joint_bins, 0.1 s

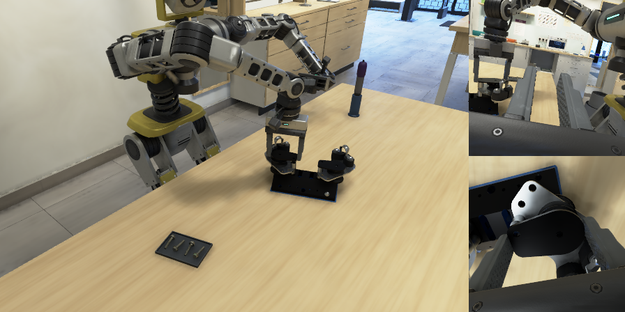R joints 109 6 -124 87 -67 61 136, 445 -4 103, 0 1 -100, -92 -39 -1, 76. L joints 43 88 -82 93 12 94 -131, 299 312 205, 0 -96 26, -100 -1 -4, 24. Torso joints 360. Base. Camera 919 -796 638, -55 66 -51, 77 64 0

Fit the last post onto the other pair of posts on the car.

128 128 128 128 127 127 128 153 128 128 128 128 128 128 128 55 128 128 128 128
